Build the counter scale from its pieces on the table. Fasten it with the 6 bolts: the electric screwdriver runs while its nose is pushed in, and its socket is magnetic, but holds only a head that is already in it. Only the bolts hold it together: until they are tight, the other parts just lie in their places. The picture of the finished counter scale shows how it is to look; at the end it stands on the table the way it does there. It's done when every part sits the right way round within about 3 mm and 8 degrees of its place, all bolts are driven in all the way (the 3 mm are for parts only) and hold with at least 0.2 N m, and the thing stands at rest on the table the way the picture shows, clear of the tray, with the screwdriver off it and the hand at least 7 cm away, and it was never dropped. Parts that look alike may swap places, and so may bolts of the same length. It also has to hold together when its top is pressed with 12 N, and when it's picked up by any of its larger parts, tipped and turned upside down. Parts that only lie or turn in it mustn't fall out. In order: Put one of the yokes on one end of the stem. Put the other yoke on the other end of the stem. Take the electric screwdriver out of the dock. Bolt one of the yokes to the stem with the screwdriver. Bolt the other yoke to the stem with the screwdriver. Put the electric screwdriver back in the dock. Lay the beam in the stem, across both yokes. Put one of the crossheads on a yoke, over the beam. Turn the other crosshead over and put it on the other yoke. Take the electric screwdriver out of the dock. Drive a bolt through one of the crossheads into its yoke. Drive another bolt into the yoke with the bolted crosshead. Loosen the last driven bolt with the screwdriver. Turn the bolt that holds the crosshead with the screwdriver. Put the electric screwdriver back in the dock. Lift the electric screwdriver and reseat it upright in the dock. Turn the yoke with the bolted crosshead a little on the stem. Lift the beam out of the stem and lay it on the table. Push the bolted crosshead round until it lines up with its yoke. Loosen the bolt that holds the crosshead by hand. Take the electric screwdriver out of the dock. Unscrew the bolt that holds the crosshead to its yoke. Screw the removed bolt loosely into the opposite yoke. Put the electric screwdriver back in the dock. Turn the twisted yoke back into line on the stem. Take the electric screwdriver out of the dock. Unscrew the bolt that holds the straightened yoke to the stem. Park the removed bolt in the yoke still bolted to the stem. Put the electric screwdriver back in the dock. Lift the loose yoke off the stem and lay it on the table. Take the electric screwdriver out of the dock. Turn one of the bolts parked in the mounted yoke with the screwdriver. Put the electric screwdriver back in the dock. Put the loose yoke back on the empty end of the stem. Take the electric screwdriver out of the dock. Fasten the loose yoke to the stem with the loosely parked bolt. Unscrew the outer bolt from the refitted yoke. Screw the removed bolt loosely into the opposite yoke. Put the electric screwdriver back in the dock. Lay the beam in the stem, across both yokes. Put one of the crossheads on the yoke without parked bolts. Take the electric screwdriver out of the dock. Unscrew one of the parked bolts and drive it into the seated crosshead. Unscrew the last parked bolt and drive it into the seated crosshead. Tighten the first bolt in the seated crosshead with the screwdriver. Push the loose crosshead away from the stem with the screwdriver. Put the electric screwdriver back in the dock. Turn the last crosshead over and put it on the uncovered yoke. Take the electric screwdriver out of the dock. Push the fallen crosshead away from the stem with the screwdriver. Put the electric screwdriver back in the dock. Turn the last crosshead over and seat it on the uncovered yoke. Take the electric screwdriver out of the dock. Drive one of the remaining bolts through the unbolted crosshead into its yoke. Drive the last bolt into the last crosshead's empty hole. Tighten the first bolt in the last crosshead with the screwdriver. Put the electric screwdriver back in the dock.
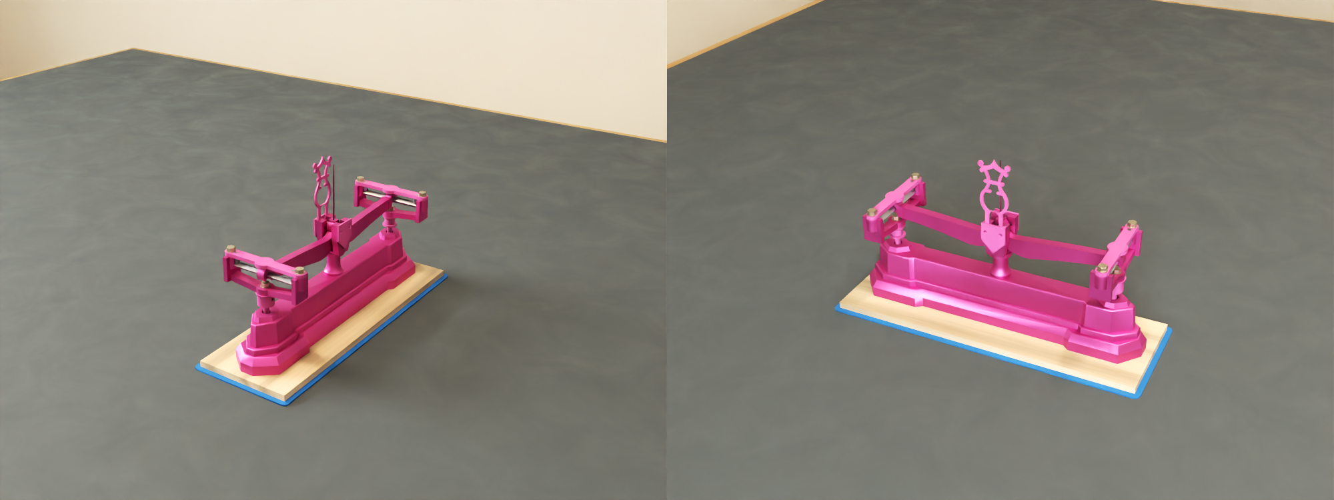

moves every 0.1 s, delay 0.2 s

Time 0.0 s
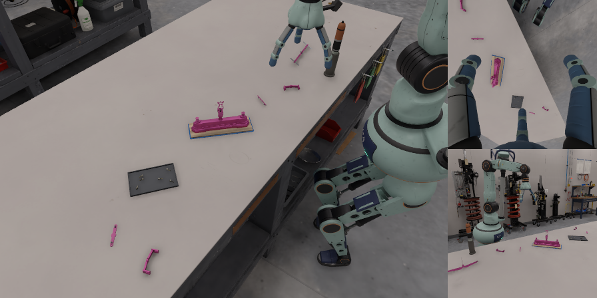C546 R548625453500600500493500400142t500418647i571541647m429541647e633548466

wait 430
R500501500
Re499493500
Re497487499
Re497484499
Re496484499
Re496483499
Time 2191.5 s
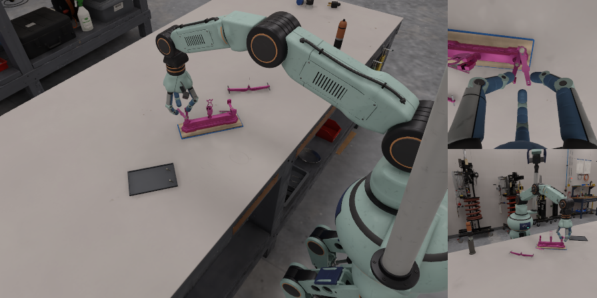C546 R460692477500600500401500512032t500476647i520512646m480512646e527603430

hold
hold
Rt500500499
hold
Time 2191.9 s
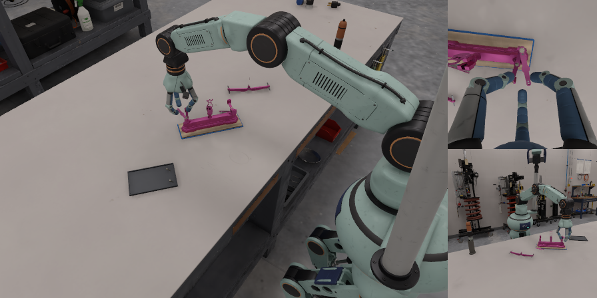C546 R460692477500600500401500512032t500476647i520512646m480512646e527603430

hold
Rt500501500
hold
hold
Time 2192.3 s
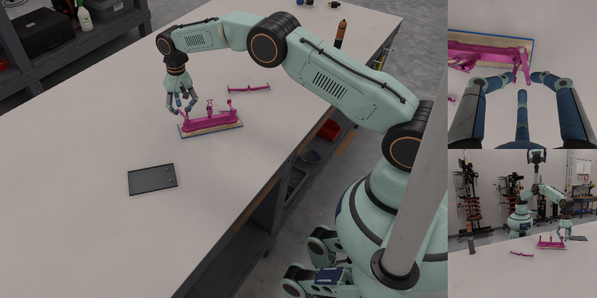C546 R460692477500600500401500512032t500476646i520512646m480512646e527603430

hold
hold
R499500500500499500500
R499500499500497500500
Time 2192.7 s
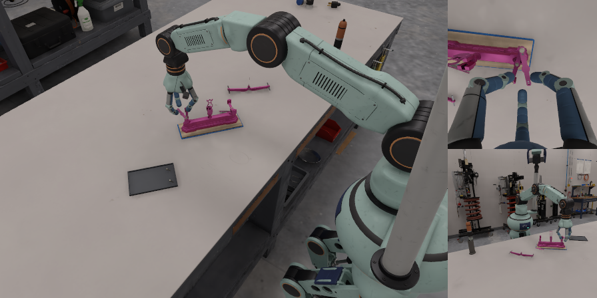C546 R460692477500600500401500512032t500476647i520512646m480512646e527603430

R498500499500495500500
R497500499500494500500
R496500499500493500500
R497500499500494500500
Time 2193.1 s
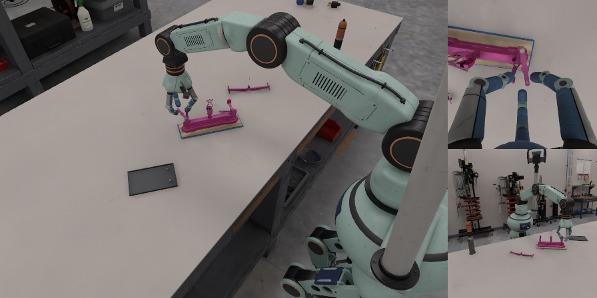C546 R459692477500600500400500505032t500476647i520512646m480512646e527603430

R497500500500494500500
R498498500500495500500
R498496500500497501500
R499492500
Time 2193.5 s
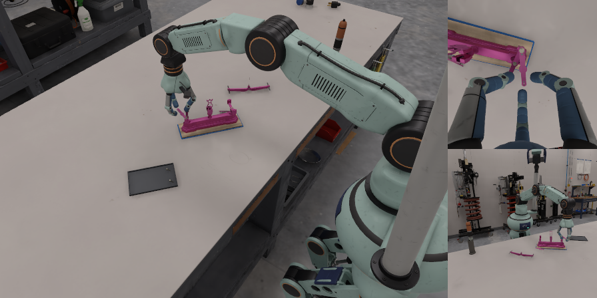C546 R458692476501600500400500496032t500476647i520512646m480512646e526604429

R500488501500499500500
R500486500
R500488499
R500492499
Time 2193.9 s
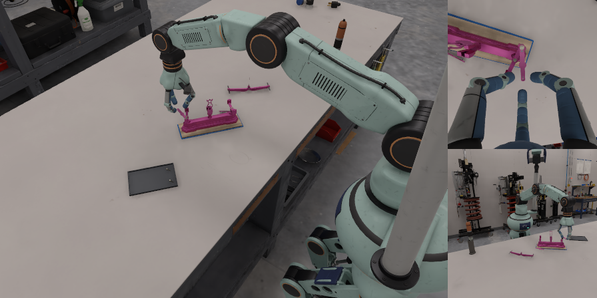C546 R457688477500600500400500495031t500476647i520512646m480512646e527603429

R500496500
hold
hold
hold
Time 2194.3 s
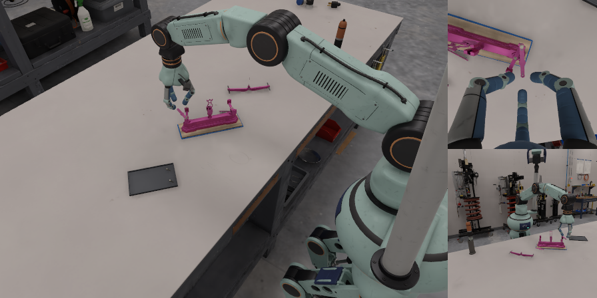C546 R457685476500600500400500494031t500476647i520512646m480512646e527601429

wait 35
R500502500
R500504500500499500500
R499505500
R499506500500499500500
R500506499500499500500
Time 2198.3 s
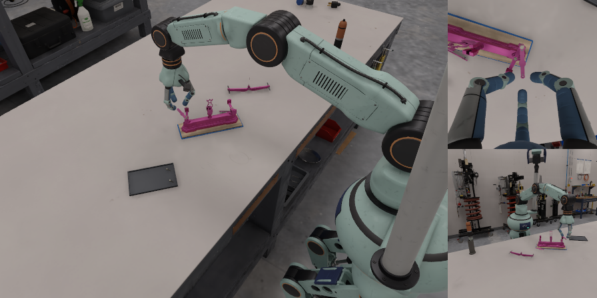C546 R457686476500600500400500494031t500476647i520512646m480512646e527602429

R500506500500499500500
R500505500500499500500
R500505500500499500500
R500506500
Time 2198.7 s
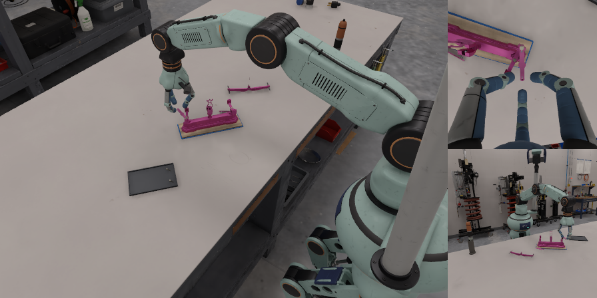C546 R457688476500600500400500492031t500476647i520512646m480512646e527603429

R500506500
R500505499
R500504499
R500504500
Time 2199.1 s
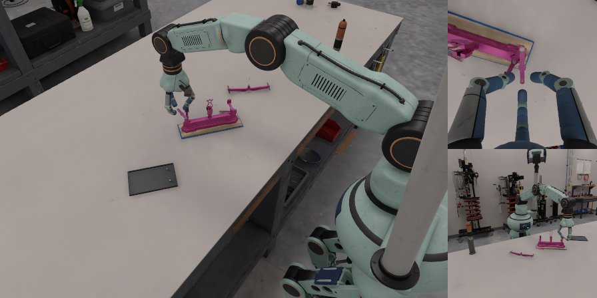C546 R457691476500600500400500491031t500476647i520512646m480512646e526604429

hold
Rt500499500
hold
hold
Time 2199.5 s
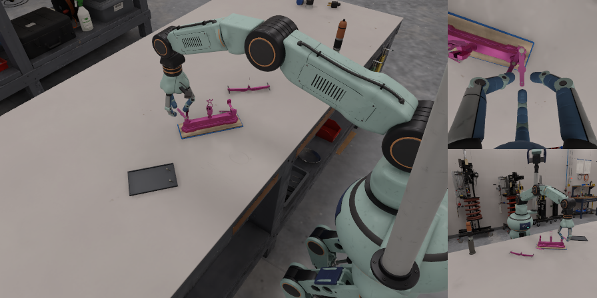C546 R457692476500600500400500492031t500477646i520512646m480512646e526605429

hold
hold
hold
Rt500499501
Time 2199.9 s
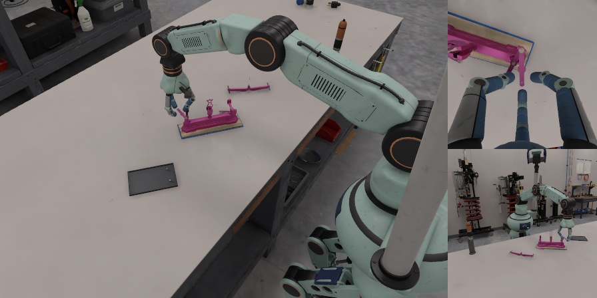C546 R457692476500600500400500492031t500477646i520512646m480512646e526605429

R499500500500498500500
R499500500500496500500
R498501499500494500500t500499500
R497501498500491500500
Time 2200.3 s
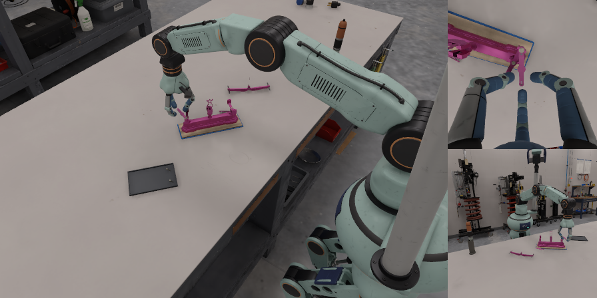C546 R457692476500600500401500489031t500476647i520512646m480512646e526605429

R496501497500488500500t500499500
R495500496500488500500
R495500495500487500500t500501500
R495500494500486500500
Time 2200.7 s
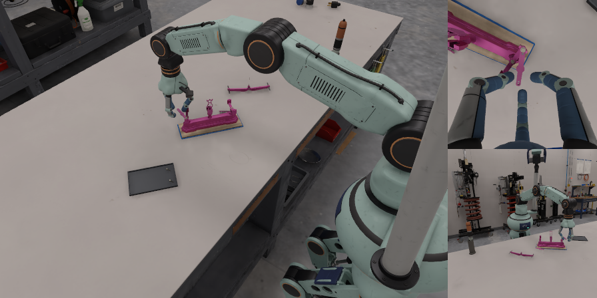C546 R455692475500600500404500473032t500475647i520512646m480512646e525606429

R495500494500486500500
R495500493501486500500
R495500493501486500500
R496499494500486500500t500502499
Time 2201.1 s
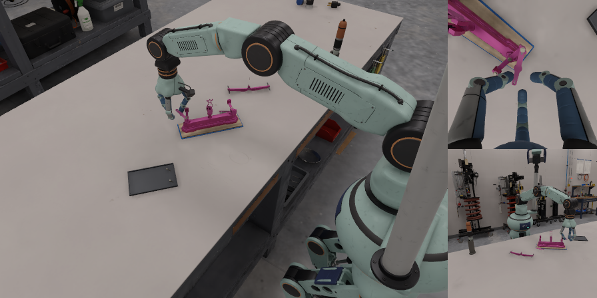C546 R453692472500600500412500453032t500475647i520512646m480512646e524607427

R497500494499487500500
R498500495500490500500
R499500497500494500500t500503499
R500500498
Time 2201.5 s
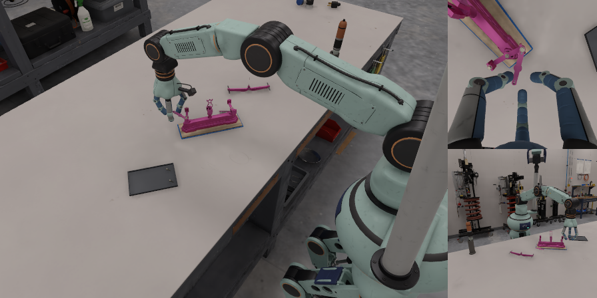C546 R452692470500600500422500437033t500474647i520512646m480512646e524606426

Rt500504498
hold
Rt500504498
hold
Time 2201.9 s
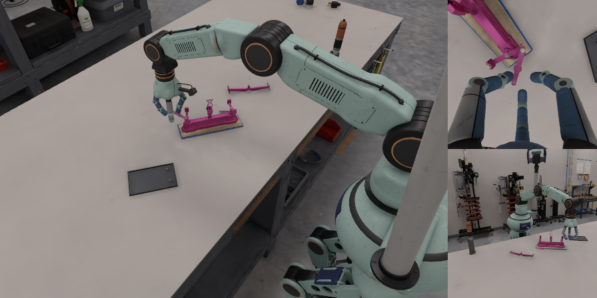C546 R452692469500600500424500435033t500474647i520512646m480512646e524606426

Rt500505499
hold
R499500500500501500500
R500500501500504500500
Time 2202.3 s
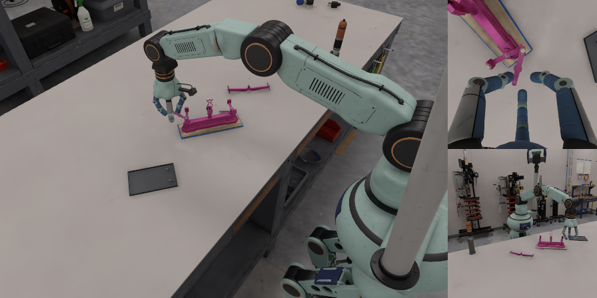C546 R452692469500600500424500435032t500476647i520512646m480512646e524606426

R501500502500507500500
R501499503500509500500t500504499
R502500504500511500500
R503500505500511500500
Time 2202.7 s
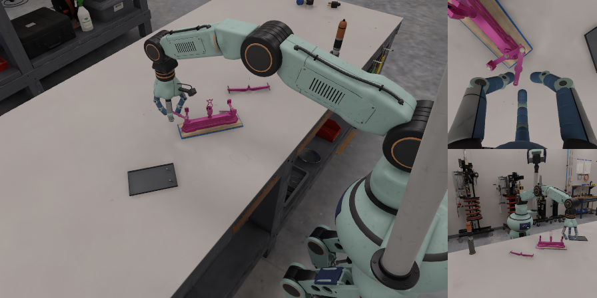C546 R452692470500600500419500441031t500477646i520512646m480512646e524606426

R503500505500511500500t500501499
R503500505500512500500t500498500
R504501505500512500500t500497501
R504501505500511500500t500497501
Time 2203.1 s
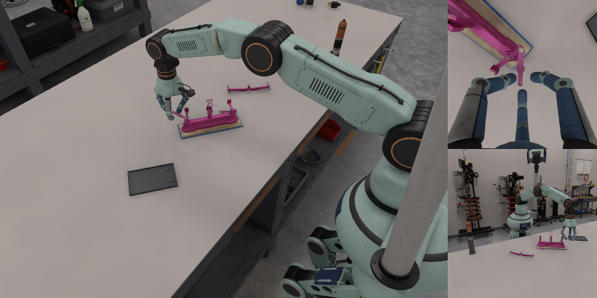C546 R453692472500600500409500458030t500479645i520512646m480512646e524607427

R503500504500510500500
R503500502500508500500
R502500501500505500500
R501499501500503500500
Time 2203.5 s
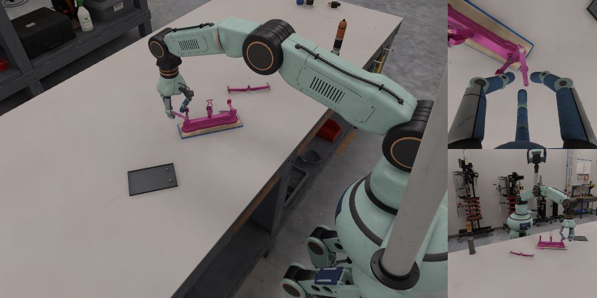C546 R455692474500600500404500471031t500476646i520512646m480512646e525606428

R500500500
hold
hold
hold
hold
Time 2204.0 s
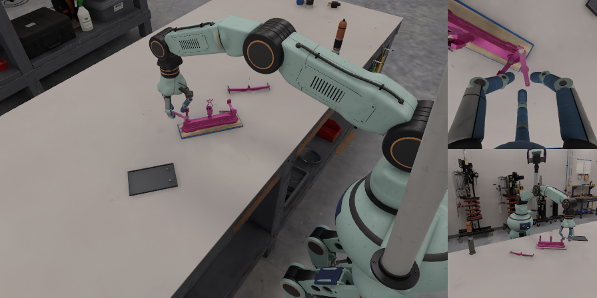C546 R455692474500600500403500474031t500476646i520512646m480512646e525606428

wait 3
R500500501500501500500
hold
R501500501500501500500
hold
hold
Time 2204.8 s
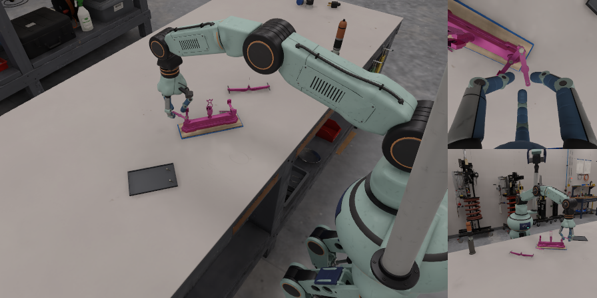C546 R455692474500600500403500475031t500476646i520512646m480512646e525606428

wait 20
R500499500500501500500
R500499501500502500500
R501500501
R501501501500501500500
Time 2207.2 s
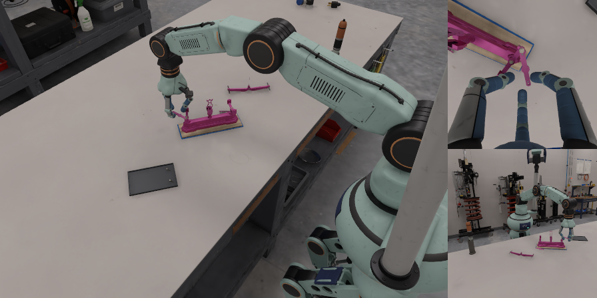C546 R455692475500600500403500477031t500476646i520512646m480512646e525606429

R500500500
hold
hold
hold
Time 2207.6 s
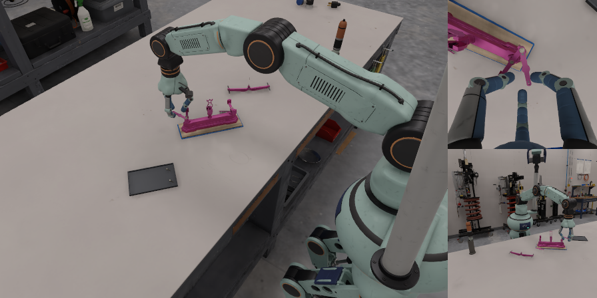C546 R455692475500600500402500478032t500476646i520513646m480512646e526606429

hold
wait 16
R500500501500501500500
R501500501
R501500501500501500500
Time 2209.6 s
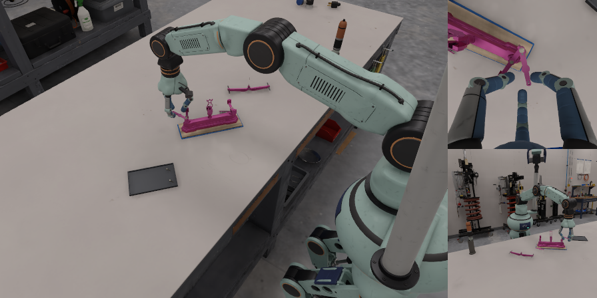C546 R455692475500600500402500478032t500476646i520513646m480512646e526606429

R501500501500501500500i500499500
R501500500500501500500
R500500500i500499500
hold
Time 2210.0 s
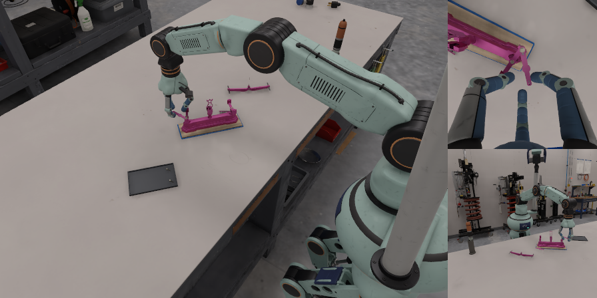C546 R456692475500600500402500480032t500476646i521513647m480512646e526606429

hold
hold
hold
hold
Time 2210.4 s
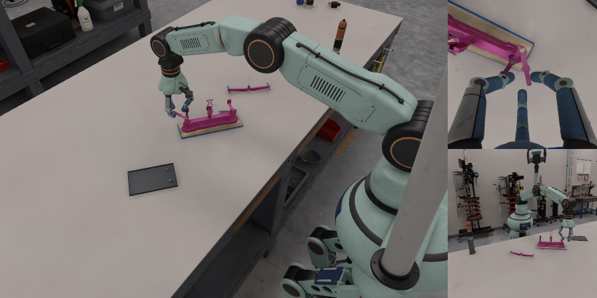C546 R456692475500600500402500480032t500476646i521512647m480512646e526606429

hold
hold
hold
hold
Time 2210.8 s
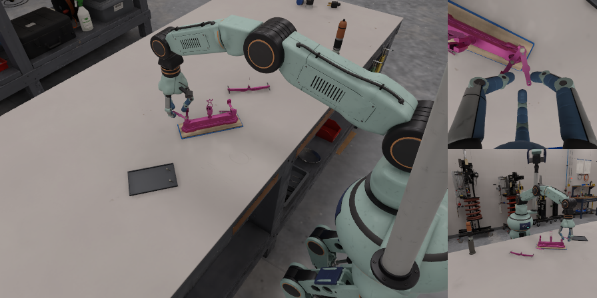C546 R456692475500600500402500480032t500476646i521512647m480512646e526606429

hold
hold
hold
hold
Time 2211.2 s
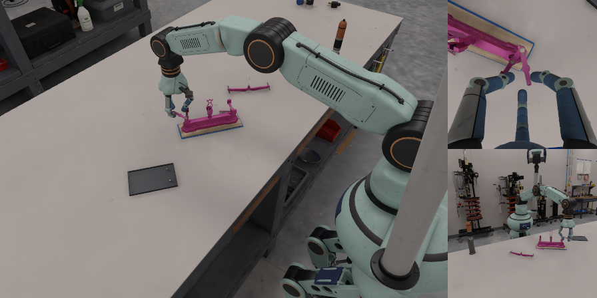C546 R456692475500600500402500480032t500476646i521512647m480512646e526606429

hold
hold
hold
hold
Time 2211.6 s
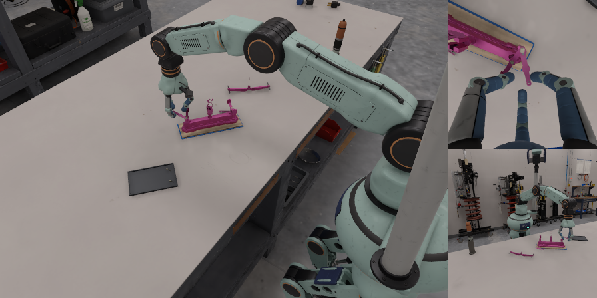C546 R456692475500600500402500480032t500476646i521512647m480512646e526606429

hold
hold
hold
R500500500500501500500
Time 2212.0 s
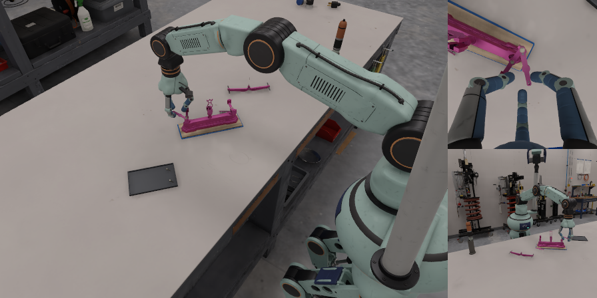C546 R456692475500600500402500480032t500476646i521512647m480512646e526606429

hold
R501500501500501500500
R501500501500501500500
R500500501500501500500
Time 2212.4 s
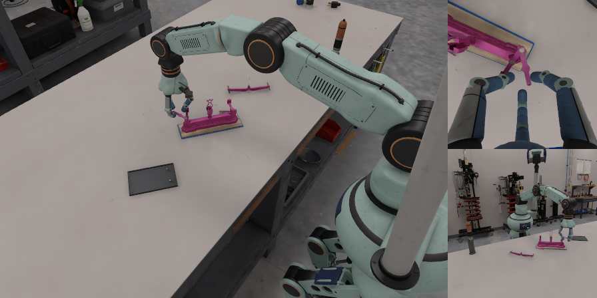C546 R456692475500600500402500481032t500476646i521512647m480512646e526605429

hold
R500500500
hold
hold
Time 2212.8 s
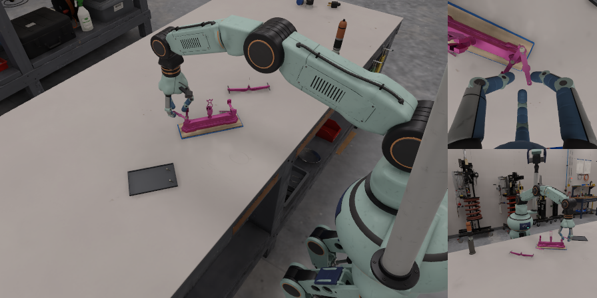C546 R456692475500600500402500482032t500476646i521512647m480512646e526606429

hold
hold
hold
hold
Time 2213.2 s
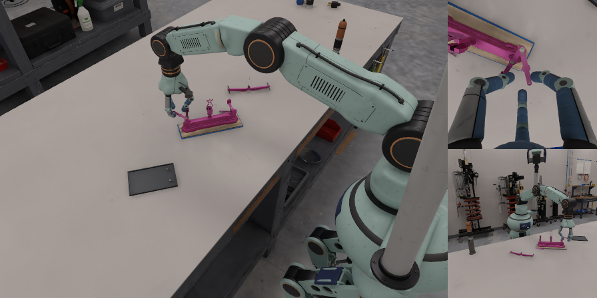C546 R456692475500600500402500482032t500476646i521512647m480512646e526606429

Ri499499499
hold
hold
Ri499500500
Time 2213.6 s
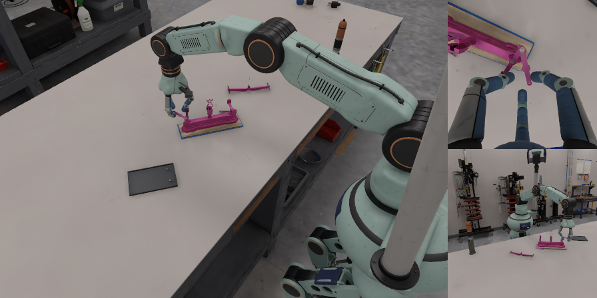C546 R456692475500600500402500482032t500476646i521512646m480512646e526606429

hold
hold
Ri498499500
hold
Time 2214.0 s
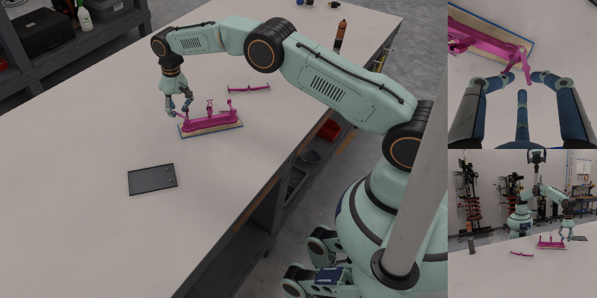C546 R456692475500600500402500482032t500476646i521512647m480512646e526606429

hold
hold
hold
hold
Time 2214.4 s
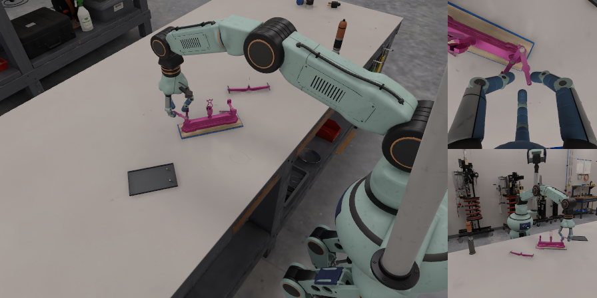C546 R456692475500600500402500482031t500476646i521512647m480512646e526606429

hold
R500500500500501500500
hold
R501500500500501500500
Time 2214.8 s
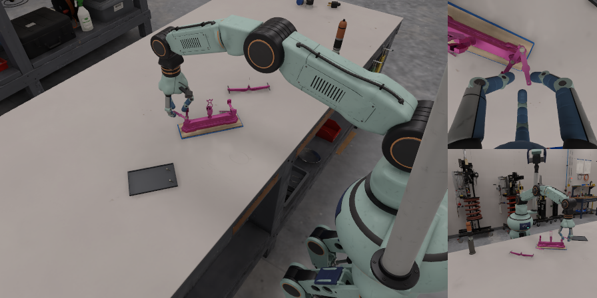C546 R456692475500600500402500482031t500476646i520512647m480512646e526606429

R501500501500501500500
Ri500499499
R500500500
hold
